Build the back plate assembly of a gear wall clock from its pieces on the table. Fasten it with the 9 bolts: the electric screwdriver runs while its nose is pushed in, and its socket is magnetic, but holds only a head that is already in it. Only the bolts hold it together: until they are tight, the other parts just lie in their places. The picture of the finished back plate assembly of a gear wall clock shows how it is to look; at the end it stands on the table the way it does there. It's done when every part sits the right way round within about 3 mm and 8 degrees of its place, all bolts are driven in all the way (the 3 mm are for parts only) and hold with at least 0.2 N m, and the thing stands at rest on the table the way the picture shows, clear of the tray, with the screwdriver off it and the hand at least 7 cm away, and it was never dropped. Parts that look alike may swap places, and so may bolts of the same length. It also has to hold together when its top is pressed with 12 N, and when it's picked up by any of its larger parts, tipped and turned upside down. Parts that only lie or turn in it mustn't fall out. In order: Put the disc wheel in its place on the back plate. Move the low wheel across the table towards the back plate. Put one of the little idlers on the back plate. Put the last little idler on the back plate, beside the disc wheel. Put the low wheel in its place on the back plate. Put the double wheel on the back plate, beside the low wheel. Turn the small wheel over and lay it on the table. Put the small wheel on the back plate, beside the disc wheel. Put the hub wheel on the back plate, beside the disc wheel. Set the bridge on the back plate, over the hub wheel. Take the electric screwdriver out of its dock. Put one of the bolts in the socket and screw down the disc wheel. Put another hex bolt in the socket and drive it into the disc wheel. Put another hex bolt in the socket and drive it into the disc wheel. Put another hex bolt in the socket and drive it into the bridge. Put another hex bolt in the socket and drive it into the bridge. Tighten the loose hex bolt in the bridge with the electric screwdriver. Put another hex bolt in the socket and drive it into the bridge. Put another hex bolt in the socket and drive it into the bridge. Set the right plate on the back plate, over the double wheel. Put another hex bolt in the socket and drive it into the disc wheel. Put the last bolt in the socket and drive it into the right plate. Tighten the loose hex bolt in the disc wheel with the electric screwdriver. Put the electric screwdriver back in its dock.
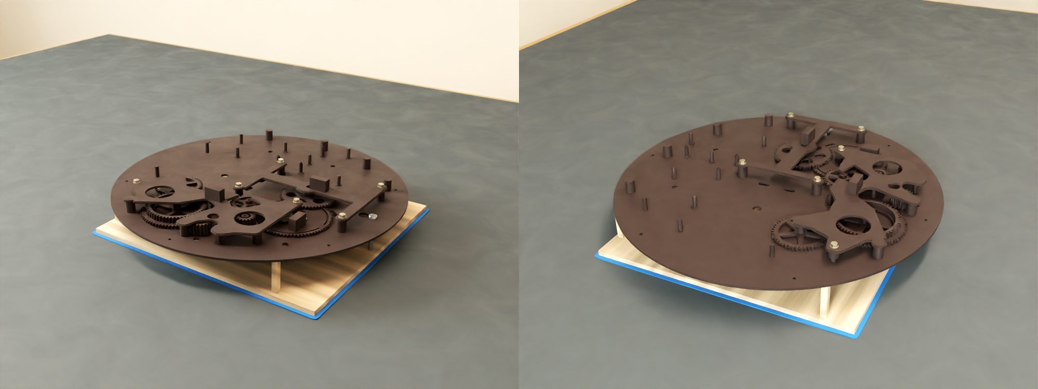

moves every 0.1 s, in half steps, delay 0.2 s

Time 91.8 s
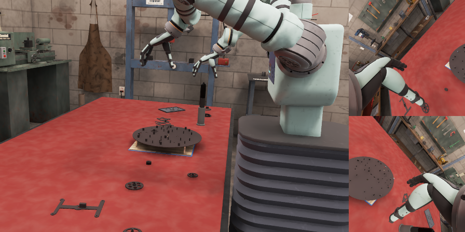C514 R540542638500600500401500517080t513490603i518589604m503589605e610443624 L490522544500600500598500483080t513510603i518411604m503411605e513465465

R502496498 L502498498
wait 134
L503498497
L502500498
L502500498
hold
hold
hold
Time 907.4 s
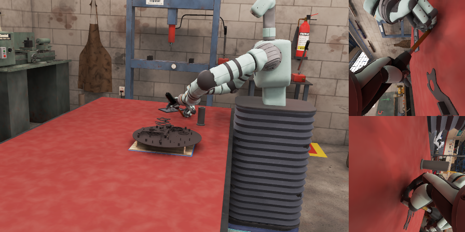C514 R522617735438576478545511412000t516538589i516542590m506538553e601577796 L498602717426566515507529405000t515442596i517437605m504468601e542545624

hold
hold
hold
L512486510488502512500
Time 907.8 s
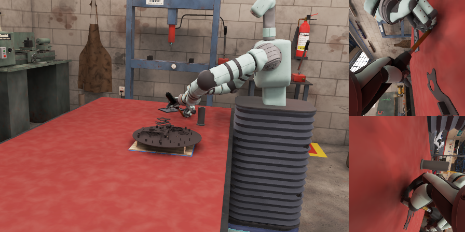C514 R522617735438576478545511412000t516538590i516541590m506538553e601577796 L498602717426566515507529405000t515442596i517437605m504468601e542545624

L524470524469504532500
L521470531462508529500
R500496500 L507482531467514512500
L493502519485512492500
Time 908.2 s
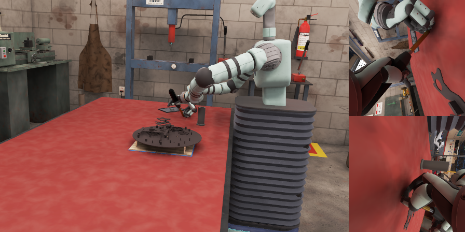C514 R522617735438576478545511412000t516538590i516541590m506538553e601577796 L500597721417555507500513401000t516442596i517437605m504468601e539540629

L484520499506506477500
L488522492513502478500e503506491
hold
L504502499
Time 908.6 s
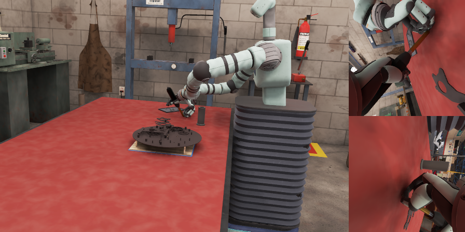C514 R522617735438576478545511412000t516538590i516541590m506538553e601577796 L497599722425565512495513401000t516442596i517437605m504469601e537536631

R500498498t501512492
hold
hold
hold
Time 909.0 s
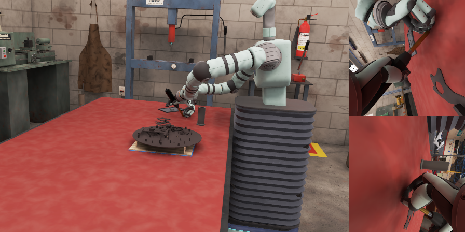C514 R522617735438576478545511411000t516538590i516541590m506538553e601577796 L497600722425565512495513401000t516442596i517437605m504469601e537536631

R500496498
Rt501510494i502492495m500500501 L504500499
R500498498t499502497i500499498m500501503 L504496499
Rt498494500i499506501m500499507 L504496499
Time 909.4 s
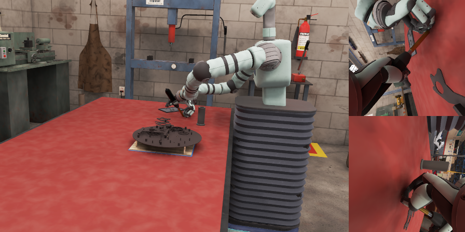C514 R522617735438576478545511412000t516538590i516541590m506538553e601577796 L497600722425565512495513401000t516442596i517437605m504469601e537536631

Rt498491501i498508502m500499508 L504496499
hold
Rt498493502i499505502 L504498499
Rt498495502 L499492496
